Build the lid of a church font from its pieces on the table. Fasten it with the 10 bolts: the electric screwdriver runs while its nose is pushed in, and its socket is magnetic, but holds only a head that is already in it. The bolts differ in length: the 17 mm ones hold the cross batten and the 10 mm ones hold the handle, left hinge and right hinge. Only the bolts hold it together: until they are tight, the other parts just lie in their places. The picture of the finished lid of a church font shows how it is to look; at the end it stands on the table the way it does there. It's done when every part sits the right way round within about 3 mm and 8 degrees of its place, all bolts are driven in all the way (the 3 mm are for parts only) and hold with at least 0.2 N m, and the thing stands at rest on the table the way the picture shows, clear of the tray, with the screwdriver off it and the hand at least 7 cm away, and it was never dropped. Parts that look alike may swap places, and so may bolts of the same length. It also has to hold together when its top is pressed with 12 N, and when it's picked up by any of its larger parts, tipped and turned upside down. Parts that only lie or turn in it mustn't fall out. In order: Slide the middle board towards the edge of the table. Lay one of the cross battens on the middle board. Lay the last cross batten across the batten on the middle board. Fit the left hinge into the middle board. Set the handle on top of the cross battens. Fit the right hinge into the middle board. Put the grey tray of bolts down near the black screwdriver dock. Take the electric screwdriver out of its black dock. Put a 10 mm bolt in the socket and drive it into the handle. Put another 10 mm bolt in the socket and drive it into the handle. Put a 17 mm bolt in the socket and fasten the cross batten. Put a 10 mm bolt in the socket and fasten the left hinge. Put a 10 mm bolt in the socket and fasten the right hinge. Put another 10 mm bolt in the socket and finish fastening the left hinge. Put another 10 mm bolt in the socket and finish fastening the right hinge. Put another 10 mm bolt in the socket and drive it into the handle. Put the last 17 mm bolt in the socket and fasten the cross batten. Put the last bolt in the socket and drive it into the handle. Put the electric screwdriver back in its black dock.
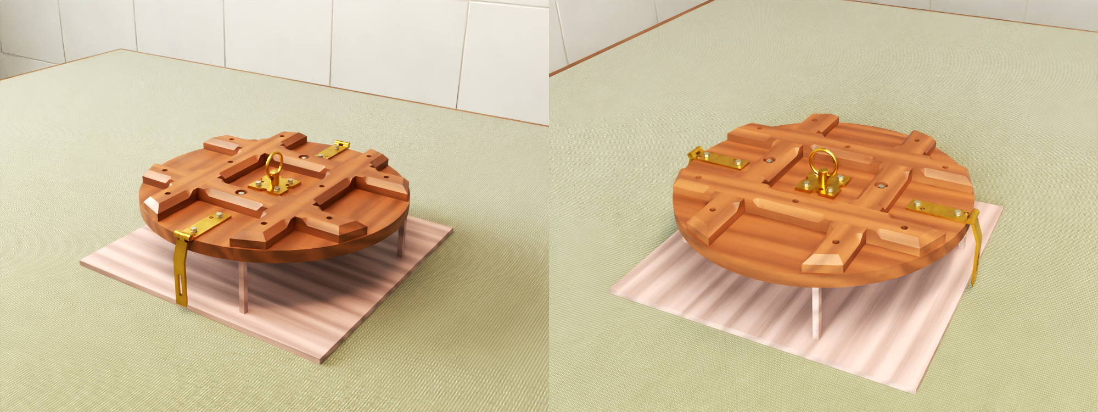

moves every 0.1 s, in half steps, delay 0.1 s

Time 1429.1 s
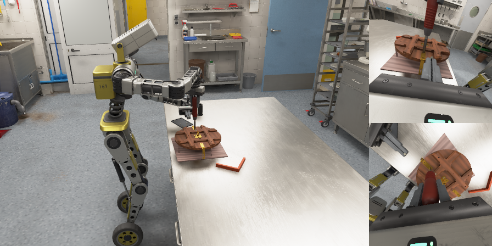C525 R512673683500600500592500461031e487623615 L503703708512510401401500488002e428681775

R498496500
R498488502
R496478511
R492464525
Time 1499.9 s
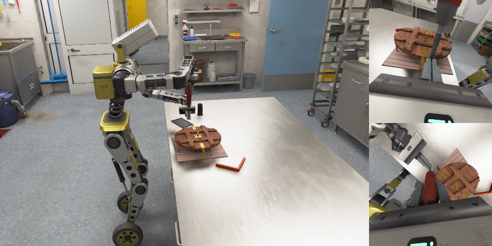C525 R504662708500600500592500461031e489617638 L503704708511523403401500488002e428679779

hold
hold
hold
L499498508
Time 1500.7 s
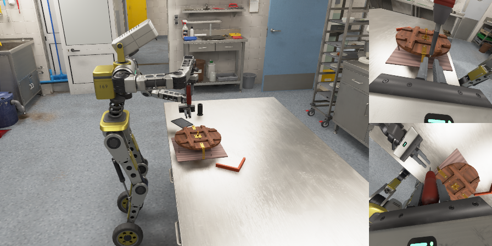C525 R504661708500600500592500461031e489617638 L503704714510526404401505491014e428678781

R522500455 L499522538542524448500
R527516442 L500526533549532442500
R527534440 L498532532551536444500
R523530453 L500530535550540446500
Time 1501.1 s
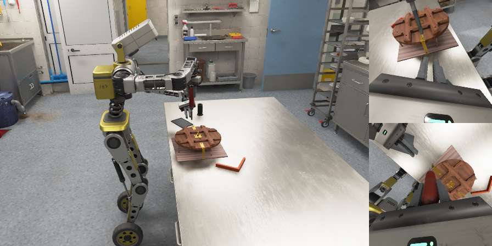C525 R509663698500600501592500461031e490616630 L503708723507552415410541517014e429673787

R513516472 L500530535552546448500
R504508487 L502528535551552452500
R501504494 L500526535548556458500
R500502498 L500526536549560464500
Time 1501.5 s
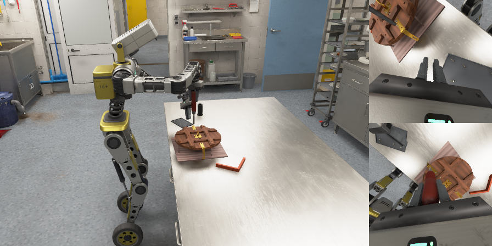C525 R511668692500600500592500461031e489619624 L503715730505578437444554563014e432668791

R500502500 L500524536548562468500
L498524534547564474500
R498502500 L498524536546568480503
R498502500 L500522535545570486500
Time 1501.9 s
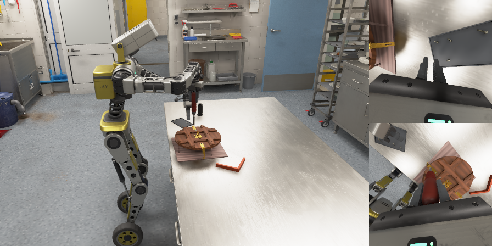C525 R511668692500600500592500461031e489620624 L502720738502594467493533594014e438663792

L500520535544566492495
L499514528536554494500
R498498500 L500510520525538496500
L500506510514520499500
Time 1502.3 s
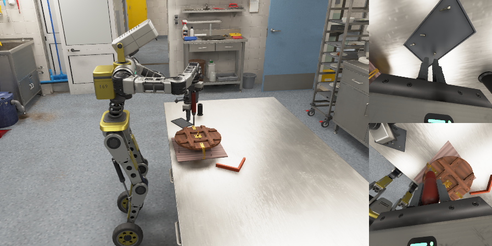C525 R511669692500600500592500461031e489620624 L503724744500600495537504593011e444659789

hold
L500500500500502500500
hold
hold
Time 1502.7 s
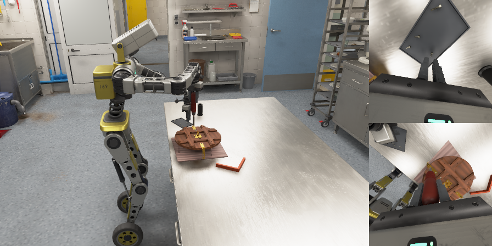C525 R511669692500600500592500461031e489620624 L503725745500600500543500590011e446659789

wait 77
L498500500
R500500500 L493504503
R500502500 L489510504
R500504500 L486516508500502500500
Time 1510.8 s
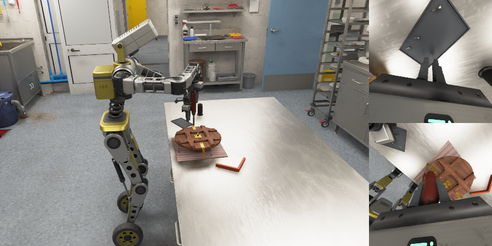C525 R511669692500600500592500461031e489620624 L502725746500600499543500590011e445659789

R500504500 L484518509500504500500
R500504500 L489516506
R500504500 L493514503500502500500
R500504500 L498512502
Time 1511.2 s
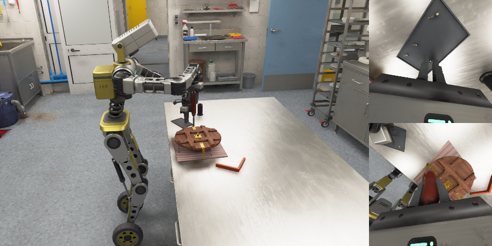C525 R511670692500600500592500461031e489621624 L499729747500600499545501589011e443660790

R500504500 L500508500
hold
hold
L500500500500500500489
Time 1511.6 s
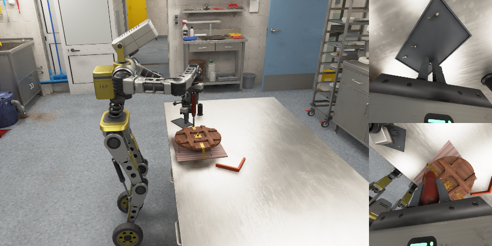C525 R511671692500600500592500461031e489621623 L499730747500600499545500589011e443660790

hold
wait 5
L498500498
L496500497
L492500497
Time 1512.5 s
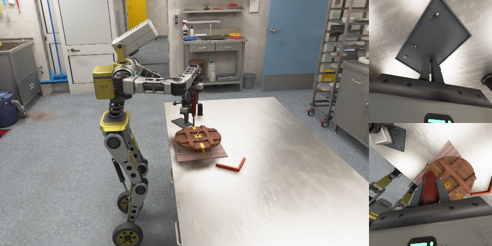C525 R511671692500600500592500461031e489621623 L499730747500600499545500589006e443660790

L492500497500500500515
L496500497500500500505
hold
hold
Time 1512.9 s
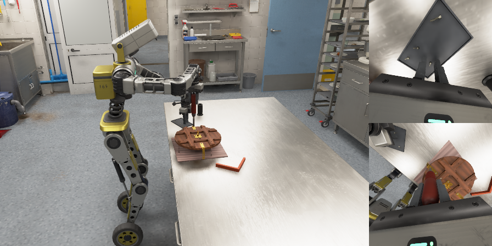C525 R511671692500600500592500461031e489621623 L498730746500600499545500589011e442660790

hold
L500496500
L500494498
L502490498
L507486497500500500503
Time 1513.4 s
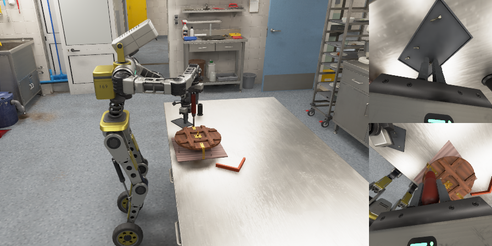C525 R511671692500600500592500461031e489621623 L498730746500600499545500589011e442660790

L511482494
L514482492500500500495
L511488494e508504489
L509492495
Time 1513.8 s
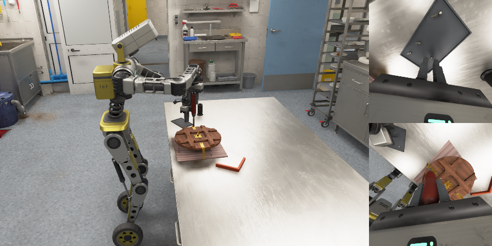C525 R511671692500600500592500461031e489621623 L500726745500600499545500589008e444659790

hold
hold
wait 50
R500500500 L502504500
R500504500 L502510502
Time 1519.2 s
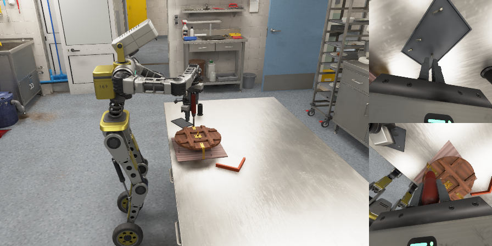C525 R511671692500600500592500461031e489621623 L501725744500600499545500589008e445660789

R502506500 L502516502502498500500
R502512500 L502520502
R502512500 L500520502
R500510500 L500514500
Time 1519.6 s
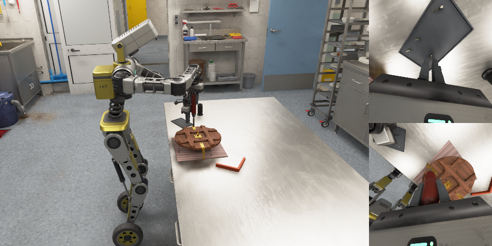C525 R511672692500600500592501461031e489622624 L502729745500600500544500590008e445661788

L500510500
L500508500
hold
L500502500500500500492
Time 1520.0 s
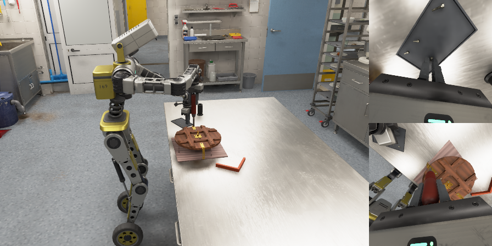C525 R511672692500600500592500461031e489622624 L501730745500600500544500590008e445661787

hold
R500510498
L502498502
L500492500
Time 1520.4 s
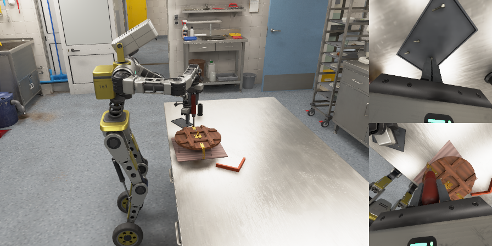C525 R511672692500600500592500461031e489622624 L501730745500600500544500590001e445661787

L500476498498498500500
L501458496496494501500
L500454486487480504500
L501460474475462506500
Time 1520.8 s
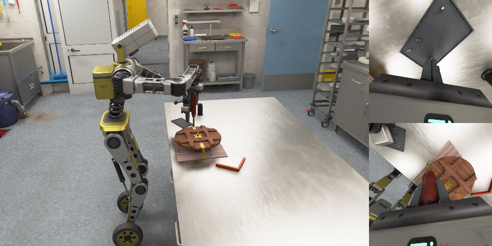C525 R511672692500600500592500461031e489622623 L501725744500600499543501591002e445660789

L502470466462448506500
R502510500 L503478462456438508500
L503484458453434514500
L504484456450434520500
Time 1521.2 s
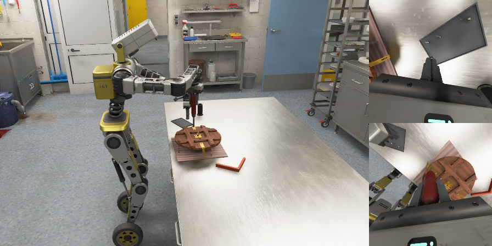C525 R511672692500600500592500461031e489622624 L501718738500597474507526596002e441661791

R500508500 L502482456449436525500
L504480456450440530500e469532492
L504480456449444536500
R500510500 L501480458448448542500
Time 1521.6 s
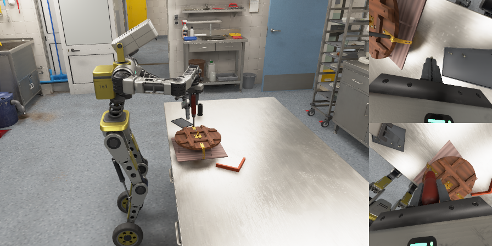C525 R511673692500600500592500461031e489622624 L502714728505581441458555572002e434666791

L501480460449452546500
L503480460449458550500
L505480460446462553500
L505478462447468556500
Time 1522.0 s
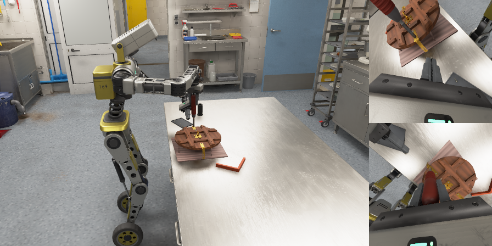C525 R511673692500600500592500461031e489622624 L502710719507555417419552528002e430673787

L502478464449474558500
R500510500 L502478464449480556500
L503484470457484545500
L503490480470490531500
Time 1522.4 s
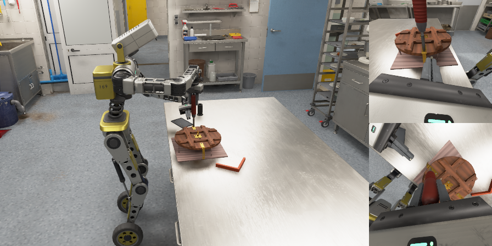C525 R511673692500600500592500461031e489622624 L503705711509523403402517495002e429679779

L502494490485494518500
R500508498 L500498498495498507500
hold
hold
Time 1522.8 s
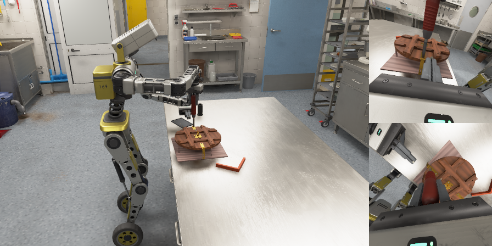C525 R511673692500600500592500461031e489622624 L503703709512510401401500488002e428681776

hold
hold
hold
hold
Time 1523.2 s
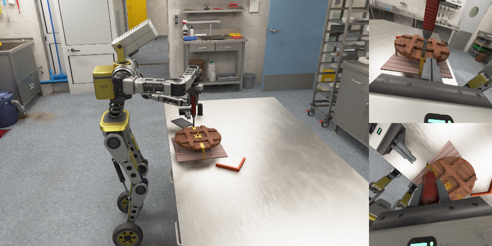C525 R511673692500600500592500461031e489622623 L503703709512510401401500488002e428681776

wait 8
R500506500
R500502500
R500496500
R500488500
R494476511
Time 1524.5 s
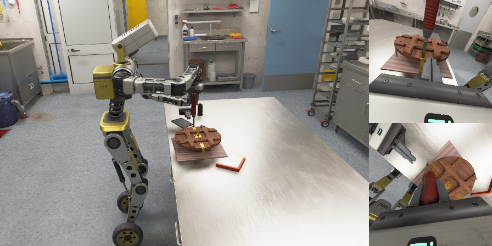C525 R511672692500600500592500461031e489622624 L503704709512510401401500488002e428681776

R487458526
R479444541
R475434548
R477438551
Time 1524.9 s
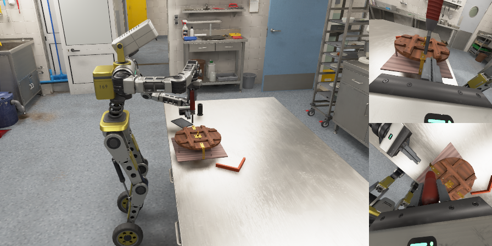C525 R508665697500600500592500461031e490619628 L503703709512510401401500488002e428681776

R479450551
R483476540
R488496524
R494506509
